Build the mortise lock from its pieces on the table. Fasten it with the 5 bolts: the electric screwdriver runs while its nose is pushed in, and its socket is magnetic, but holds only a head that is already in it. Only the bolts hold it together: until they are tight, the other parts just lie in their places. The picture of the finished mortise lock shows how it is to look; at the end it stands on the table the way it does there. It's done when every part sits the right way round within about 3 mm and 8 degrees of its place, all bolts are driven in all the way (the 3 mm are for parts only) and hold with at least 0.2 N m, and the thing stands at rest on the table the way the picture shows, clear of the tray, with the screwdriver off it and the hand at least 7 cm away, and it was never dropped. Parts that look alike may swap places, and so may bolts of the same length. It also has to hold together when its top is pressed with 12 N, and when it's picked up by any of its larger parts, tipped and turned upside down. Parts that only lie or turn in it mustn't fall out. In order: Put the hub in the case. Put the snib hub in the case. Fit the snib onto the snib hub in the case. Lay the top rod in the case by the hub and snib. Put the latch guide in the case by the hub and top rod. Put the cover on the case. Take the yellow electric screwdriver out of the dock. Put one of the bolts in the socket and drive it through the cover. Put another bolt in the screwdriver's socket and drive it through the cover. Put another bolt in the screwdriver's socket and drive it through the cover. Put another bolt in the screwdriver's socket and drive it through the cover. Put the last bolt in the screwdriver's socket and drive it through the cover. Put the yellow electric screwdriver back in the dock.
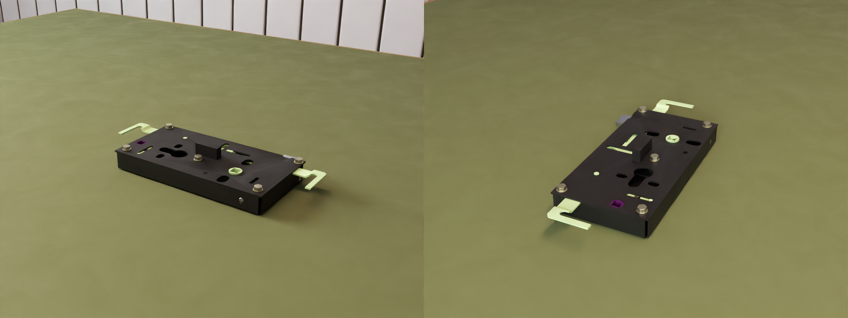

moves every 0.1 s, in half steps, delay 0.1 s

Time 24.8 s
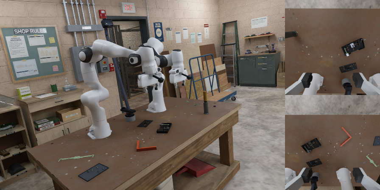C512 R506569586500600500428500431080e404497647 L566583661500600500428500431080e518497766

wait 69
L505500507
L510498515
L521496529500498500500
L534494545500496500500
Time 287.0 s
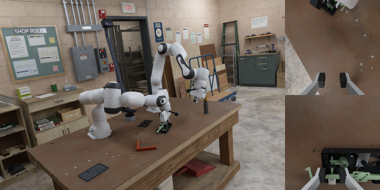C512 R531654657503600500461502408026e440571584 L596622673462592491476500597029e561507759

R500484500
hold
R500496500
hold
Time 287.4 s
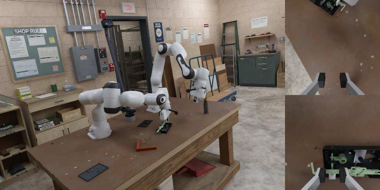C512 R531652657503600500461502408026e439571584 L596622673462592491476500597029e561507759

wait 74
R500496500 L502494503502498499500
R500492500 L506486508503494498518
R500486500 L513468515507486495500
R498482501 L521454522511478495500
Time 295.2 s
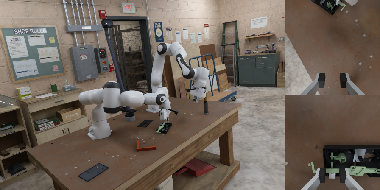C512 R531650657503600500461501408026e439570584 L597620674463593491473498596029e557505760

R495474506500494500500 L532436531514466492500
R486470512498484501496 L540424543518458490500
R473468524498472501500 L547418550520452486500
R458472537500458503500 L550426553518446485500
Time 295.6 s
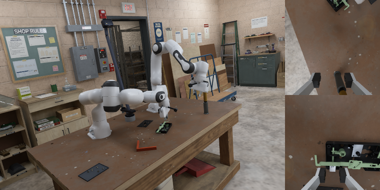C512 R529646659503600500466501406026e438568584 L603608680470595493452492587047e547501761

R444478552500444503500e493492497 L555442557518440485500
R432484560500434503500 L557456560517436483500
R424490563498428504500 L557476560515436482500
R423494561498426504500e501494502 L556494559512440482500
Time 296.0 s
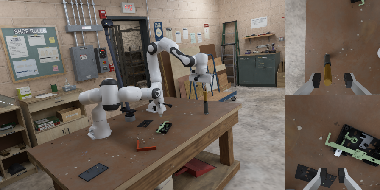C512 R516640670501600500512500401022e436564583 L616594694486599496415490551047e533498763

R418498557500426503500 L548514552510448483500
R416500554501428504500 L539524541508458487500
R418500547501430504500e500500500 L527530528503472490500
R423502540501432504500 L514532517503484493500
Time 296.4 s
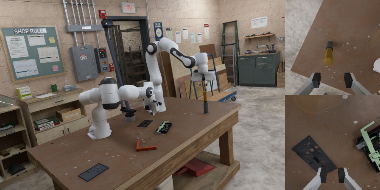C512 R498640683499600499563500422022e436563583 L625597704497600499401497516047e535498764

R433510530501442504500 L506524505502494496500
R446516521501454504500e502508499 L501518502
R463520514501470502500 L500508500
R479522508501484502500 L500502500500500500500
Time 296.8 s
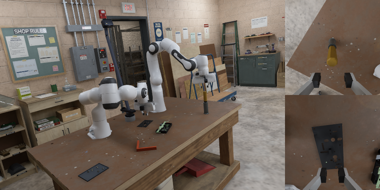C512 R486642688498600499587502451022e436564583 L627601705500600500401500511047e537498764

R491520501501492502500 L500500500
R497514500
R500506500
hold
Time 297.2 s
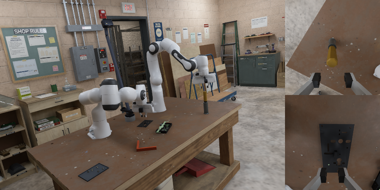C512 R483646689497600500591503459022e437566583 L627601705500600500401500511047e537498764

hold
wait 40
R502508499
R502516499
R502528496
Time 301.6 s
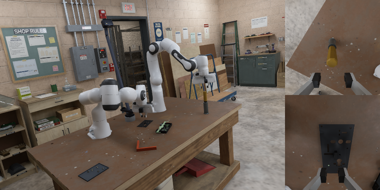C512 R483647689497600500591503459022e437566583 L627601705500600500401500511047e537498764

R503540493e506518501
R505546494
R504542495
R504532495
